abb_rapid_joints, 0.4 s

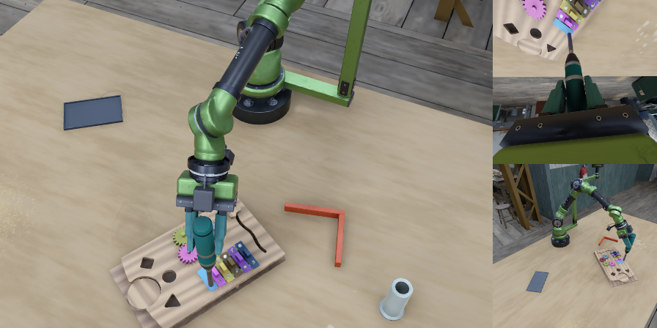R joints -50 32 -51 93 -122 -46 155, 540 137 197, 52 17 -84, -30 95 0, 37. Camera 936 397 993, -57 -26 -78, -42 91 0
MoveAbsJ [-50.0,31.6,-50.9,92.6,-121.6,-46.1,155.5], vmax, fine, tool0;
g_MoveTo 36.9;

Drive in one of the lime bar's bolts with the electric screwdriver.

MoveAbsJ [-50.0,31.8,-50.5,93.3,-121.2,-45.0,154.4], vmax, fine, tool0;
g_MoveTo 0.1;
